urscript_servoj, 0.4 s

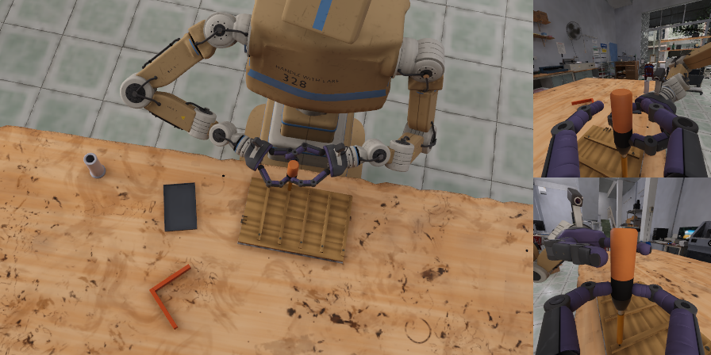R joints 58 53 -97 130 17 -6 141, 355 -27 157, 39 92 -4, 92 -39 0, 23, tips 0 -20 130, 0 19 130. L joints 16 13 -19 131 -53 -19 139, 352 -31 206, 36 -93 0, -93 -36 0, 54, tips 0 36 146, 0 -35 147. Torso joints 388. Base. Camera 995 -35 1742, -37 -4 -93, -16 99 2
servoj([1.0192, 0.9242, -1.6955, 2.2705, 0.2977, -0.1094, 2.4671]) # right
rq_move(208) # right
set_thumb([0.000, -0.020, 0.130]) # right
set_index([0.000, 0.019, 0.130]) # right
servoj([0.2849, 0.2237, -0.3364, 2.2858, -0.9327, -0.3271, 2.4206]) # left
rq_move(146) # left
set_thumb([0.000, 0.036, 0.146]) # left
set_index([0.000, -0.035, 0.147]) # left
set_torso([0.388])
set_base([0.000, 0.000, 0.0000])

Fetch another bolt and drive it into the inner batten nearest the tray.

servoj([1.0199, 0.9245, -1.6953, 2.2717, 0.2970, -0.1104, 2.4698]) # right
rq_move(238) # right
set_thumb([0.000, -0.003, 0.120]) # right
set_index([0.000, -0.007, 0.113]) # right
rq_move(145) # left
set_index([0.000, -0.035, 0.146]) # left
set_base([0.000, 0.000, 0.0001])
